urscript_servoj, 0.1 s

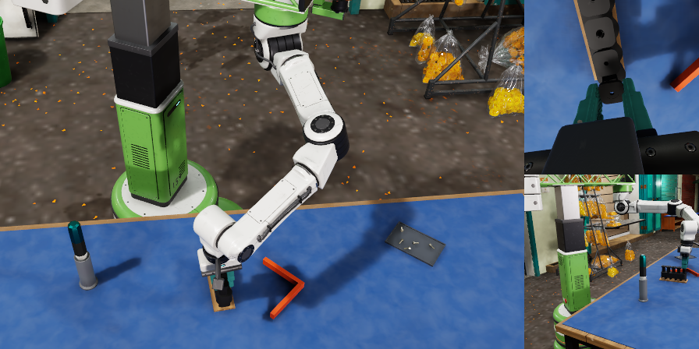R joints 47 89 109 69 -97 -78 121, 404 -546 101, 4 11 -99, 83 55 9, 27. Torso joints 399. Base. Camera 751 -1339 1275, -23 69 -68, 93 36 5
servoj([0.8282, 1.5522, 1.9027, 1.1979, -1.6904, -1.3643, 2.1150])
rq_move(182)
set_torso([0.399])
set_base([0.000, 0.000, 0.0000])

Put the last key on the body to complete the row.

servoj([0.8322, 1.5456, 1.9029, 1.1839, -1.6949, -1.3694, 2.1168])
rq_move(207)
set_base([0.000, 0.000, 0.0003])
